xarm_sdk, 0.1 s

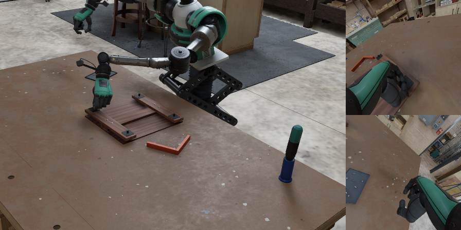R 572 -230 933, 0 0 -100, 97 26 0, 8, tips 17 31 107, 18 64 108, 6 43 74, -10 40 66, -21 39 59. L 705 355 792, 22 0 -97, -18 -98 -4, 0, tips 18 -36 106, 19 -54 108, 7 -44 67, -10 -42 59, -21 -40 54. Base. Camera 1245 2053 1714, -42 -78 -47, -89 45 5
right.set_servo_cartesian([572.2, -229.6, 932.8, 180.0, -0.1, 104.8])
right.set_gripper_position(69)
right.move_thumb(17.3, 30.8, 106.8)
right.move_index(17.7, 63.9, 108.3)
right.move_middle(6.4, 43.3, 74.3)
right.move_ring(-9.8, 40.4, 66.0)
right.move_little(-21.4, 39.0, 59.5)
left.set_servo_cartesian([705.2, 354.6, 792.4, -177.6, -12.8, -10.9])
left.set_gripper_position(0)
left.move_thumb(18.2, -35.7, 106.4)
left.move_index(19.3, -53.9, 108.1)
left.move_middle(6.5, -43.9, 66.5)
left.move_ring(-9.8, -41.7, 59.3)
left.move_little(-21.2, -40.4, 53.9)
base.move(0.0, 0.0, 0.0)

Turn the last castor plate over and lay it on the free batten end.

right.set_servo_cartesian([572.1, -229.6, 932.7, 180.0, -0.1, 104.8])
right.move_index(17.7, 63.8, 108.2)
right.move_middle(6.4, 43.3, 74.4)
right.move_ring(-9.8, 40.5, 66.1)
right.move_little(-21.3, 39.0, 59.6)
left.set_servo_cartesian([706.4, 355.7, 791.9, -177.6, -12.8, -10.9])
left.set_gripper_position(1)
left.move_thumb(18.5, -39.4, 105.3)
left.move_index(19.8, -50.8, 106.3)
left.move_middle(6.5, -43.9, 66.4)
left.move_ring(-9.9, -41.2, 59.6)
left.move_little(-20.8, -40.1, 54.5)
base.move(0.0, -0.1, 0.0)
